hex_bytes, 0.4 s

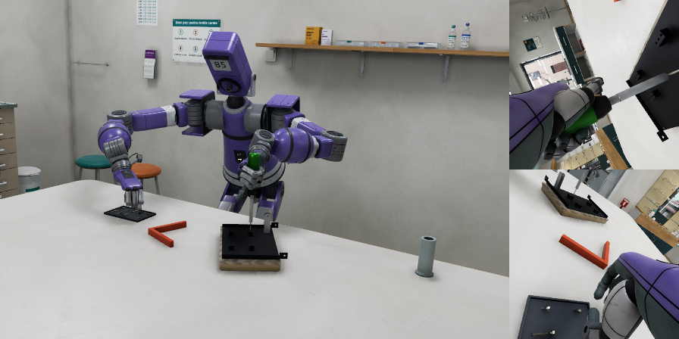R -370 530 1589, 6 99 -9, 57 -11 -81, 6, tips 17 32 107, 18 62 108, 6 44 74, -10 40 66. L 39 375 1358, 49 35 -80, 86 -9 49, 0, tips 63 -97 79, 21 -32 73, 5 -28 62, -10 -25 58. Base. Camera 1324, 1 23 97, 100 -4 0

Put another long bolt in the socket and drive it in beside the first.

800800800800800800EFC80080080080080080080080080080080080084880681C800800800FFF800800800800800800800800800800800800800800800
